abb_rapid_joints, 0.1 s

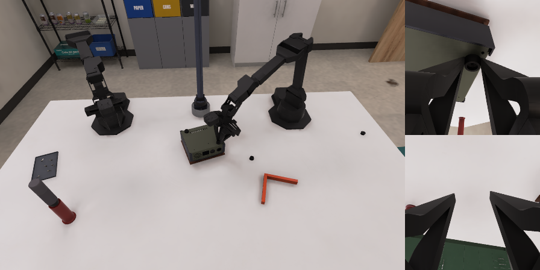R joints 27 -27 124 -1 67 1, 299 -349 187, 24 11 -97, -44 90 0, 40. L joints 59 12 103 0 45 -1, 299 77 88, 17 -29 -94, 86 51 0, 18. Camera 974 6 810, -70 0 -71, 2 100 -2
T_ROB_R: MoveAbsJ [27.4,-26.9,124.4,-0.7,67.5,1.5], vmax, fine, tool0;
T_ROB_R: g_MoveTo 39.9;
T_ROB_L: MoveAbsJ [58.5,12.2,103.2,0.4,45.3,-1.4], vmax, fine, tool0;
T_ROB_L: g_MoveTo 18.4;

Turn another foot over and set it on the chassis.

T_ROB_L: MoveAbsJ [58.5,12.7,102.3,0.5,46.0,-1.4], vmax, fine, tool0;
T_ROB_L: g_MoveTo 15.6;
